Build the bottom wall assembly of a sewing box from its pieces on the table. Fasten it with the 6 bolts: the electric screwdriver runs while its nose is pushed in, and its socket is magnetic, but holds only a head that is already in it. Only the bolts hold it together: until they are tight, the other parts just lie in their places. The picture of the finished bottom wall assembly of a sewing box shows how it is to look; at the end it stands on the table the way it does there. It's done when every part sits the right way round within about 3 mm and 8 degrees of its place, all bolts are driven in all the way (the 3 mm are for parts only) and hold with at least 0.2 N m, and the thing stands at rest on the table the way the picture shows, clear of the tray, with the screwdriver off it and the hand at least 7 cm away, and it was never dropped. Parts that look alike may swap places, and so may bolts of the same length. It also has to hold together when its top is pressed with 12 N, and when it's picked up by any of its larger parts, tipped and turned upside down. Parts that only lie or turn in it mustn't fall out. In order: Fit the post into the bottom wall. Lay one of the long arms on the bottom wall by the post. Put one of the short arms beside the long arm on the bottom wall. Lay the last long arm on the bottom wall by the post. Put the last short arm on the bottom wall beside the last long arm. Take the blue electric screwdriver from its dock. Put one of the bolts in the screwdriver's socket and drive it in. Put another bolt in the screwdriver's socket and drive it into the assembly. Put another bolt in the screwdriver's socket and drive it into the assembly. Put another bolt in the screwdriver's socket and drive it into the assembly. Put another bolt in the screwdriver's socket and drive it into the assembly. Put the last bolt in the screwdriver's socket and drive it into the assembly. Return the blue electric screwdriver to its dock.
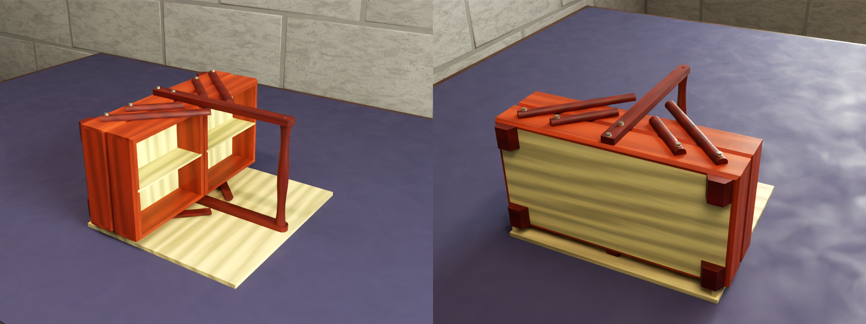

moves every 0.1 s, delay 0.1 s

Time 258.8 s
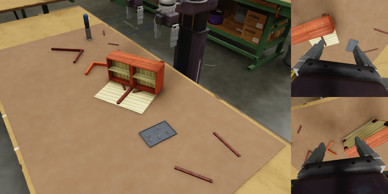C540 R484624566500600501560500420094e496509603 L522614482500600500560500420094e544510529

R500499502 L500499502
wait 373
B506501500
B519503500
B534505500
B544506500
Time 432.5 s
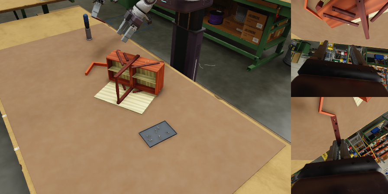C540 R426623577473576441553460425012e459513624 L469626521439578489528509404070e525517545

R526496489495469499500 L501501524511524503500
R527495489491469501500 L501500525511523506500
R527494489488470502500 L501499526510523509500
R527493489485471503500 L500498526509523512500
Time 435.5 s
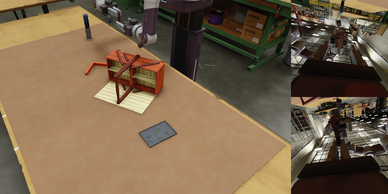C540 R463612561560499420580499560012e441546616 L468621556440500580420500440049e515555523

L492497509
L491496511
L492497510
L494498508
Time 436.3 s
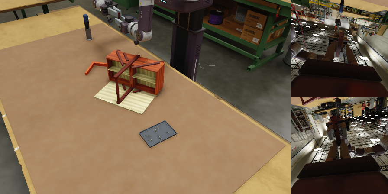C540 R463612561560499420580499560012e441546616 L462620562440500580420500440030e510553527

hold
hold
hold
L501499501500500500470
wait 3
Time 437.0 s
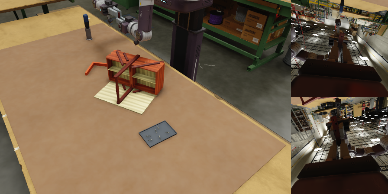C540 R463612561560499420580499560012e441546616 L462620562440500580420500440012e510553527

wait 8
R501499501500500500528
hold
hold
hold
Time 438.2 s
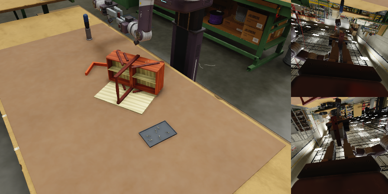C540 R463612561560499420580499560040e441546616 L462620562440500580420500440012e510553527

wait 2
R500500501502501501500 L501499498499499499500
R497501502505503501500 L502500495497497496500
R491502505509506500500 L504502488495493492500
R485504510515510500500 L506503480492488487500
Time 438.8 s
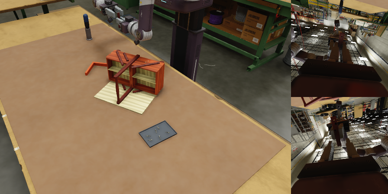C540 R462613561557504418582497557040e442543618 L463620560438505578422502438012e512550526

R479507513521514499500 L507503474490485483500
R475508515524517499500 L509503470489483480500
R472508516525519499500 L509503468489482480500
R471509516524520499500 L510503466489482480500
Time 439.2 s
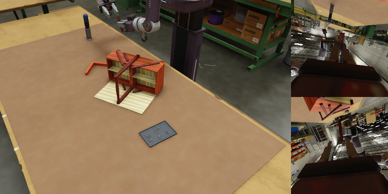C540 R454615566542526413591483538040e443534624 L465622550427528562437509423012e519539526

R470508517523521498500 L510504465489482481500
R470507518522522499500 L510504465489481482500
R471506519520523500500 L511504466489481484500
R471506519518523501500 L512504465489481486500
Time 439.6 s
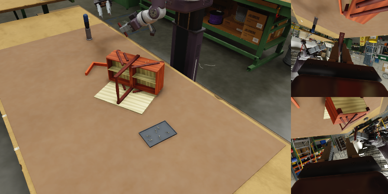C540 R441619573516554417596473501040e448522629 L470624535425556536463510407012e526525530

R471506518516523502500 L512503464489481487500
R471506518513523503500 L512501464488480489500
R471506520511524504500 L511500464487480491500
R471504521509525506500 L511500464487480493500
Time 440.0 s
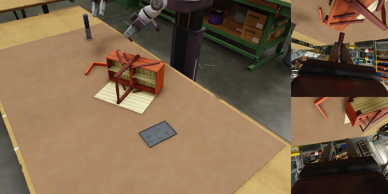C540 R426623582485573433589480459040e454514631 L475625518433574501495497400012e530517537

R471503520507525507500 L512500464486480494500
R471503520505524508500 L513499465486481496500
R473502521504523508500 L512499468487482497500
R477502522503522508500 L512500473489483497500
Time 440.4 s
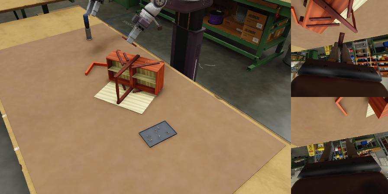C540 R415624590461575447573491432040e457515630 L480626505441576473519480404012e531518541

R483502523503520505500 L513503480493486496500
R491502525504516500500 L513506487497490494500
R500503527506513494500 L512510495503493491500
R509503530509510489500 L512514504508496489500
